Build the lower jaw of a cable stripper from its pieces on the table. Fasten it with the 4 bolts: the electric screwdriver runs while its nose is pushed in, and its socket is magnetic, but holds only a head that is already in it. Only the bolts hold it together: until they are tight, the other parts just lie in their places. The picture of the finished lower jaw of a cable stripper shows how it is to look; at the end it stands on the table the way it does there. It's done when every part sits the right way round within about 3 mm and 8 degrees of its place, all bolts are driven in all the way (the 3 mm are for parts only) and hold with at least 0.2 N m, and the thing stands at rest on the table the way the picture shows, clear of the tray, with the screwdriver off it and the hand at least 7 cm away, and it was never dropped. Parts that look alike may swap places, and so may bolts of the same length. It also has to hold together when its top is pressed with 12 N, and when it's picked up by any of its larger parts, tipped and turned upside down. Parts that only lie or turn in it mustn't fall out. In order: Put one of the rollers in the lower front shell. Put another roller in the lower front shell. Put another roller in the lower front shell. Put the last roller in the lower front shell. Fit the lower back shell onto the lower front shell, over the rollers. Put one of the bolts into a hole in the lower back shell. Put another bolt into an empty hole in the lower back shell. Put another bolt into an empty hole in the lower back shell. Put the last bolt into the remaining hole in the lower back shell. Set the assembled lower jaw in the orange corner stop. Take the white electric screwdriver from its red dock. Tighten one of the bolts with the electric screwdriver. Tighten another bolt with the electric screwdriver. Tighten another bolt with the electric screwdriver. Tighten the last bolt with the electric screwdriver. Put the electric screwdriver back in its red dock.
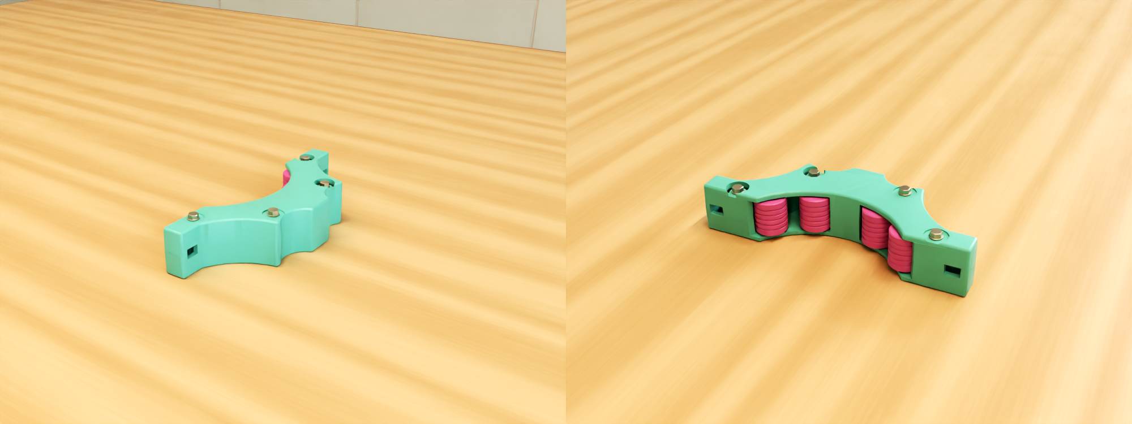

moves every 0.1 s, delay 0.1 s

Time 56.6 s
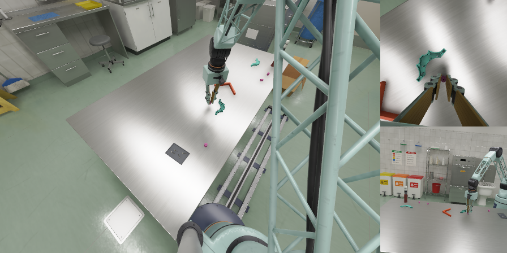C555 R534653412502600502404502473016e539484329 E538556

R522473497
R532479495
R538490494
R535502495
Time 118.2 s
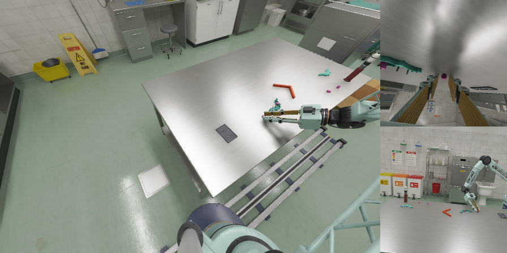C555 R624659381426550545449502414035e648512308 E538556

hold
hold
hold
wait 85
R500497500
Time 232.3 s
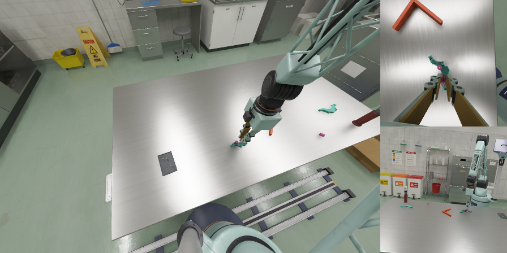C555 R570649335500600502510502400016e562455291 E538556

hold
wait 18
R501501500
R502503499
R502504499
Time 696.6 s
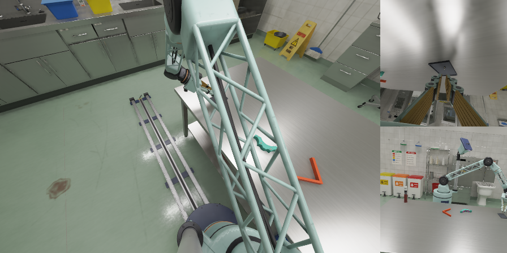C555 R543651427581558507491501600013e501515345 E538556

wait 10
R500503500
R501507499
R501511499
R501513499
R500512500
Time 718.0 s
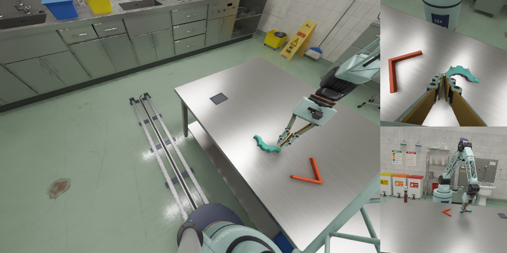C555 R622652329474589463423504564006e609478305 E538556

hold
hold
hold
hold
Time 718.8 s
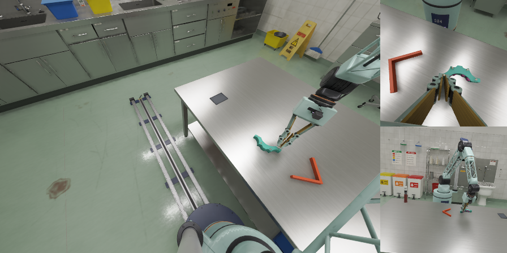C555 R622652328474589464423504564006e609478305 E538556

hold
hold
R500501500
R500502500
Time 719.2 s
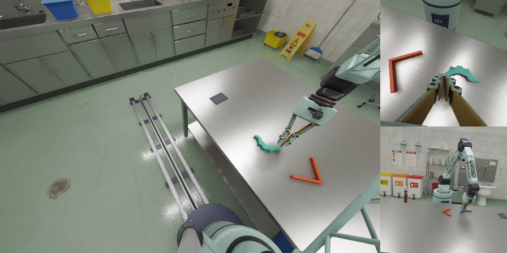C555 R622652328474589464423504564006e609478304 E538556

R500502500
hold
hold
hold
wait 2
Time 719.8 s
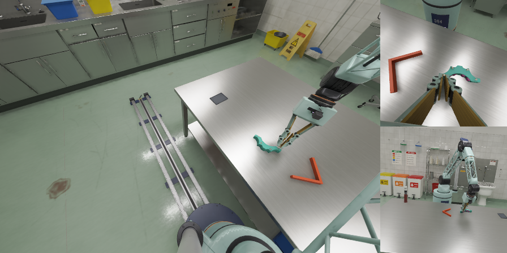C555 R622652328474589464423504564006e609478305 E538556

R500500500
R500499500
hold
hold
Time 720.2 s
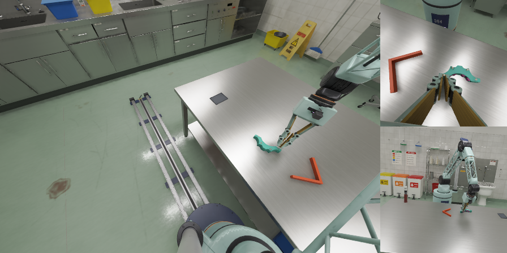C555 R622652328474589464423504564006e609478305 E538556

R500501500
R500502500
hold
hold
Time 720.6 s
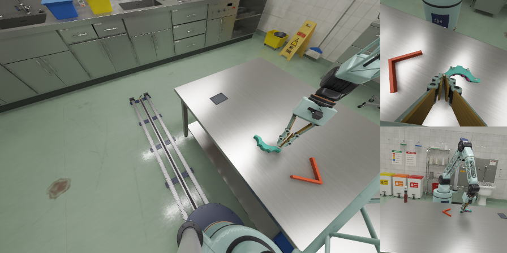C555 R622652328474589464423504564006e609478305 E538556

hold
hold
hold
hold
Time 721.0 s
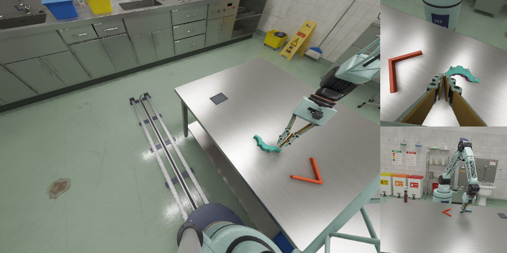C555 R622652328474589464423504564006e609478305 E538556

R500499500
hold
R499499499
hold
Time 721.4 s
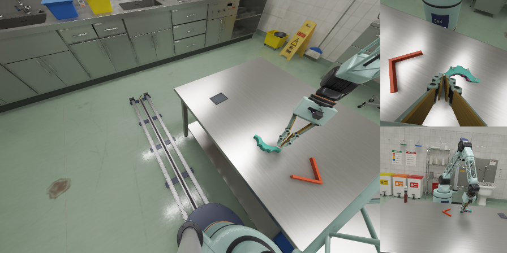C555 R621652328474589464423504564006e609478305 E538556

R500501500
R500503501
R500502500
hold
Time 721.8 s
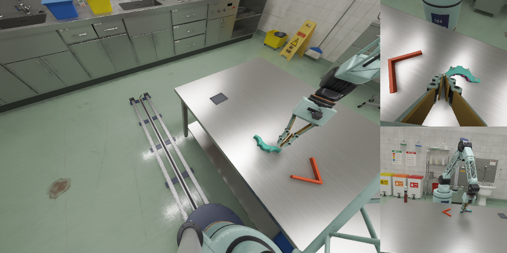C555 R621652328474589464423504564006e609478305 E538556

hold
hold
hold
hold
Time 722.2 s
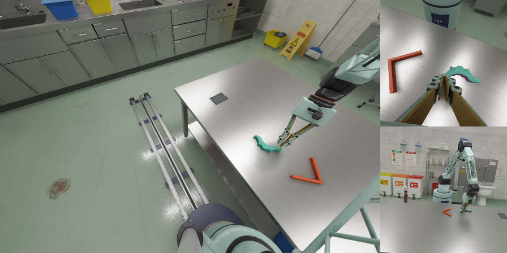C555 R621652328474589464423504564006e609478305 E538556

R500501500
hold
R500501500
R500501500
R500502500
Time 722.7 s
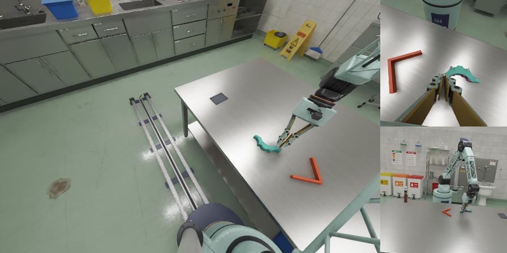C555 R621653328474589464423504564006e609478305 E538556

R500503500
R500503500
hold
hold
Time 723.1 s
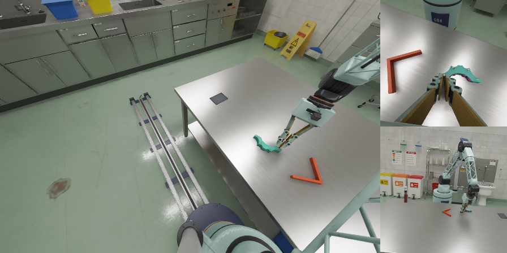C555 R621654328474589464423504564006e609479305 E538556

hold
hold
hold
R500500500500500500507
hold
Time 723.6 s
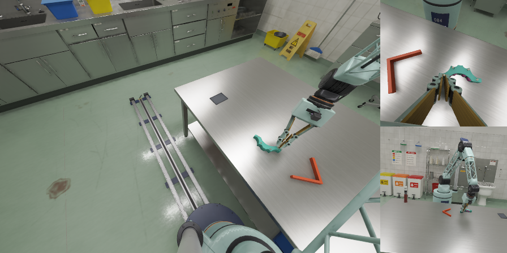C555 R621654328474589464423504564006e609479305 E538556

hold
hold
hold
hold
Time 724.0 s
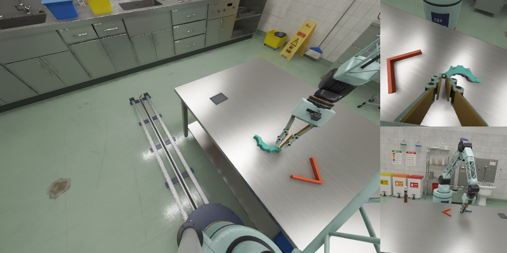C555 R621654328474589464423504564013e609479305 E538556

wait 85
R500497500
R500490500
R500484500502500499500
R498481500504500497500
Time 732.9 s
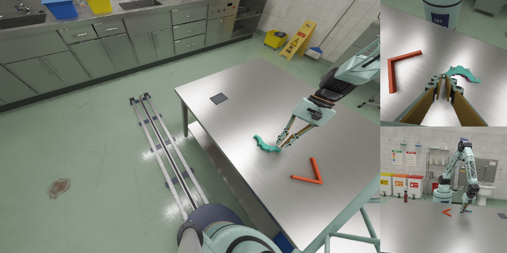C555 R621653328474589464423504564013e609478304 E538556

R492483501507500494500
R484488503510500492500
R477494504512500491540
R474500505513500490540
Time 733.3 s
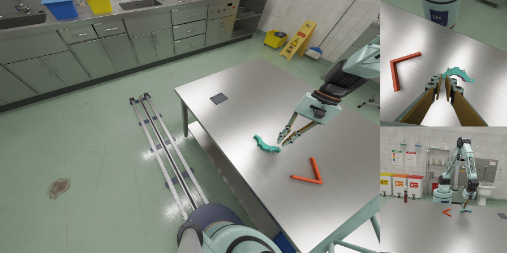C555 R618645329481594473424503565013e600467296 E538556

R475504505514500490540
R479508504513499491540
R486510502511500493540
R492511502508500495540
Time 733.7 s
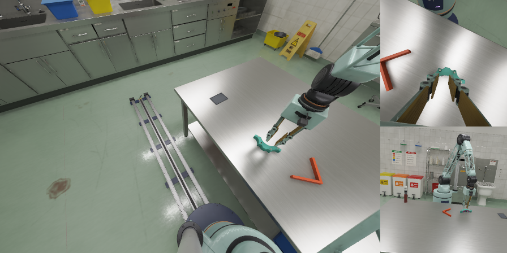C555 R609646331494599489424503565034e587458289 E538556

R498511501505500497540
R499511501503500499540
R500508500501500500540
R500505499500500500540
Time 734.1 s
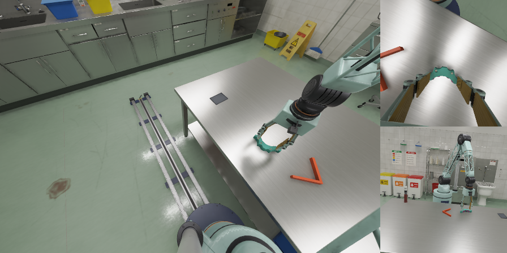C555 R605651332502600500424501564099e585458289 E538556

R500503500500500500540
R500500500500500500538
hold
hold
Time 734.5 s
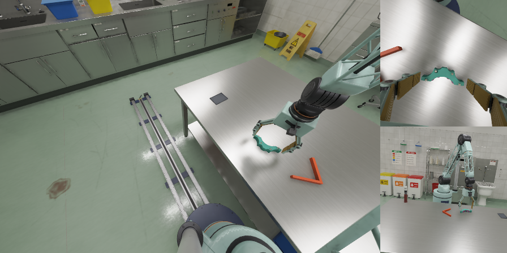C555 R605653332502600500424501565156e585459290 E538556

hold
hold
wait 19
R500503500
R500506499
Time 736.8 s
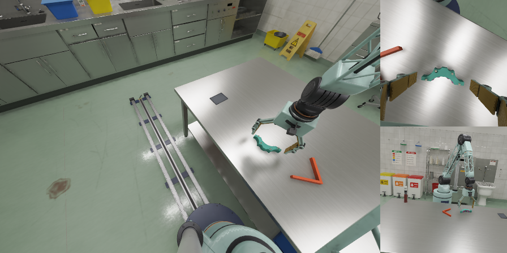C555 R605653332502600500424501565165e585459290 E538556

R500511499
R500513499
R500515499
R500514499
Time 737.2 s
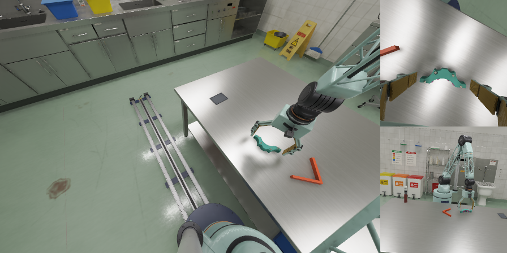C555 R605658331501600500424501565166e587461294 E538556

R500511500
R500509500
R500505500
hold
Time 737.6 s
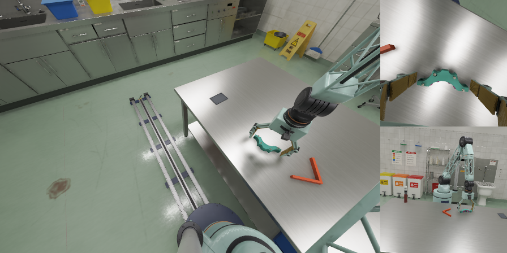C555 R605662331501600500424501565165e589465298 E538556

hold
R500500500500500500460
R500500500500500500460
R500500500500500500460
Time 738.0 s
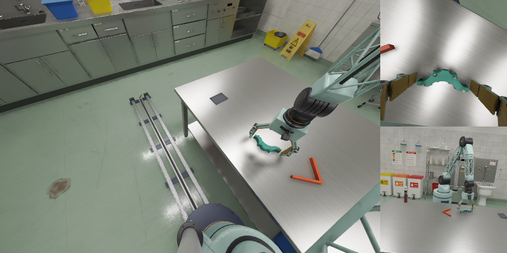C555 R605662331502600500424501565166e589465298 E538556

R500500500500500500460
R500500500500500500490
R500500500500500500490
R500500500500500500490
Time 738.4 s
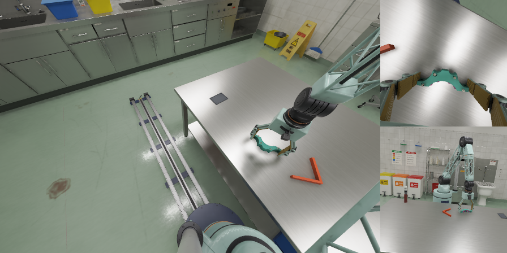C555 R606662331502600500424501565149e589465298 E538556

hold
hold
hold
hold
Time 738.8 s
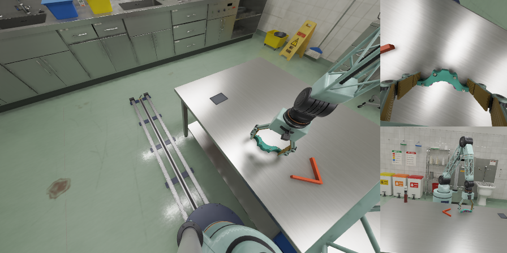C555 R606662331502600500424501565149e589465298 E538556

hold
hold
hold
hold
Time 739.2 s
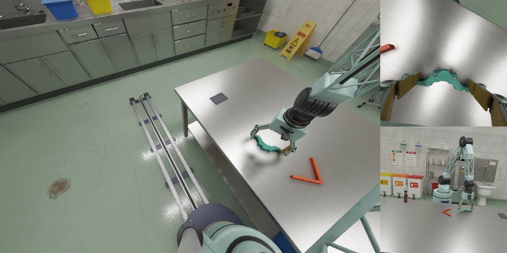C555 R605662331502600500424501565149e589465298 E538556

hold
hold
hold
hold
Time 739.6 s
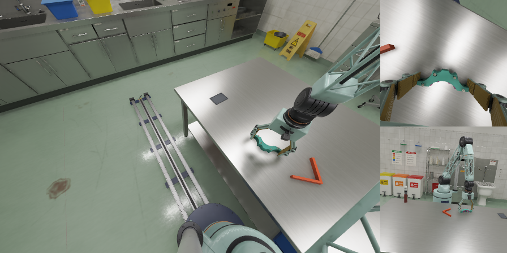C555 R606662331502600500424501565149e589465298 E538556

hold
hold
hold
hold
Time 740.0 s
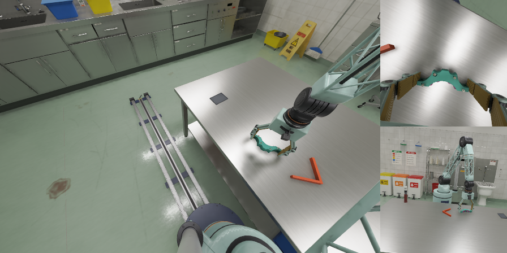C555 R606662331502600500424501565149e589465298 E538556

hold
hold
hold
hold
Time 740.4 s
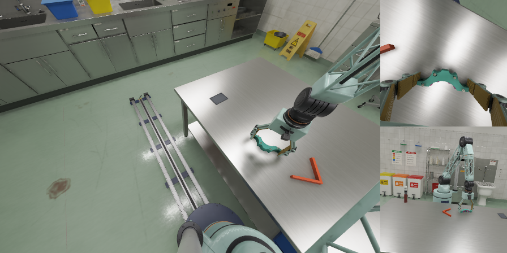C555 R606662331502600500424501564149e589465298 E538556

hold
hold
hold
hold
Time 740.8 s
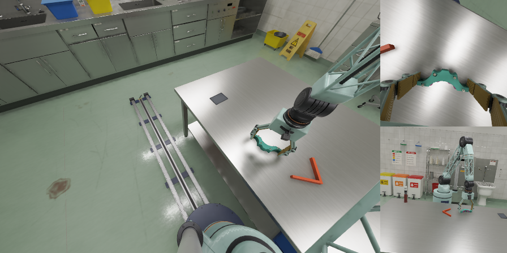C555 R606662331502600500424501565149e589465298 E538556

hold
hold
hold
hold
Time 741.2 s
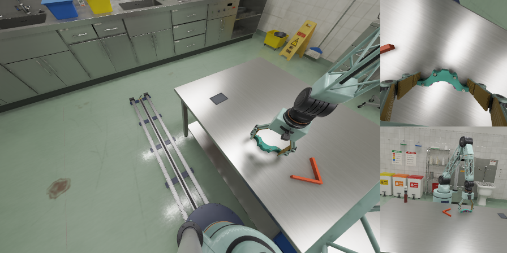C555 R606662331502600500424501565149e589465298 E538556

hold
hold
hold
hold
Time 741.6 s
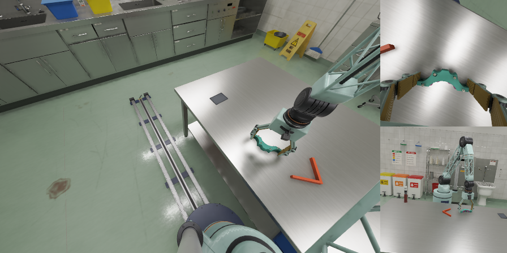C555 R606662331502600500424501565149e589465298 E538556

hold
hold
hold
hold
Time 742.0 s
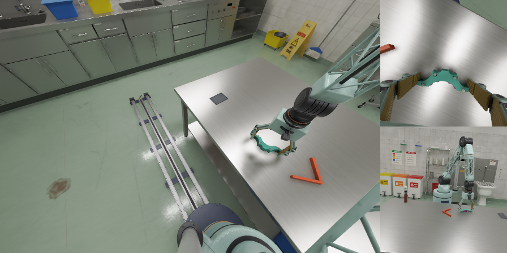C555 R606662331502600500424501565149e589465298 E538556

hold
hold
hold
hold
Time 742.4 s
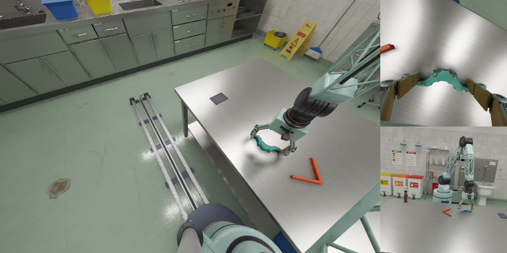C555 R606662331502600500424501565149e589465298 E538556

hold
hold
hold
hold
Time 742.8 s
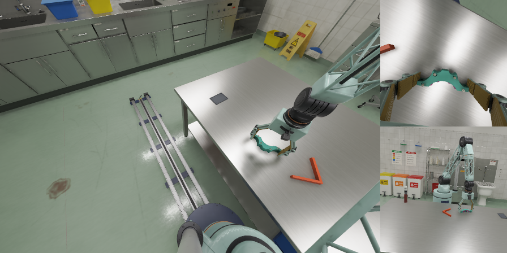C555 R606662331502600500424501565149e589465298 E538556

hold
hold
hold
hold
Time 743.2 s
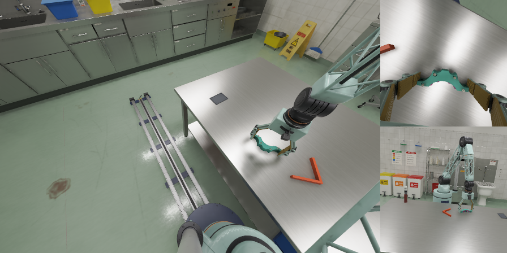C555 R606662331502600500424501565149e589465298 E538556

hold
hold
hold
hold
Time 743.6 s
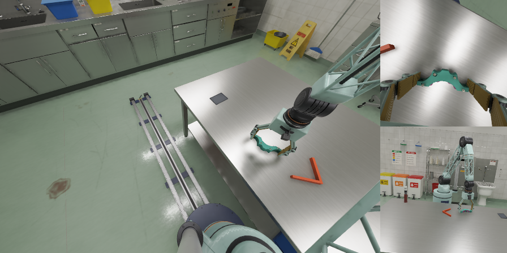C555 R606662331502600500424501565149e589465298 E538556

hold
hold
hold
hold
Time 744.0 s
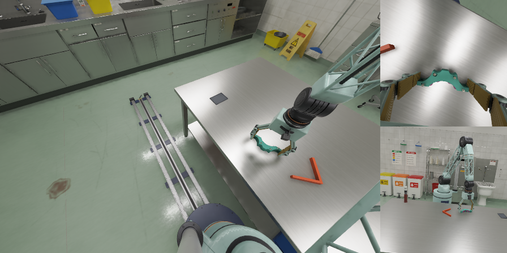C555 R606662331502600500424501565149e589465298 E538556

hold
hold
hold
hold
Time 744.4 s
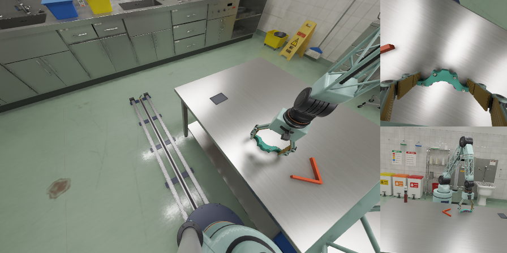C555 R606662331502600500424501565149e589465298 E538556

hold
hold
hold
R500498500
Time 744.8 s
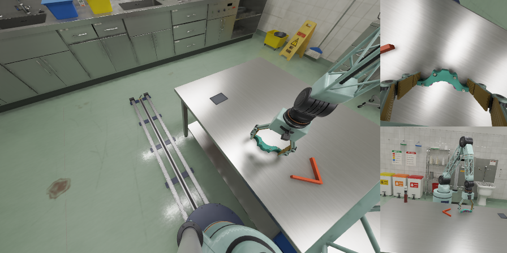C555 R606662331502600500424501565149e589465298 E538556

R500492500
R501485499500501500500
R502482498500504500500
R504484496500507500500
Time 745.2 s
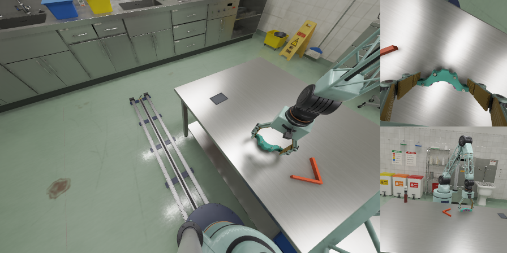C555 R606658331502600500424501566149e588463295 E538556

R507490493499512500500
R511495490499516500500
R514498488500518500500
R514498487500518500500
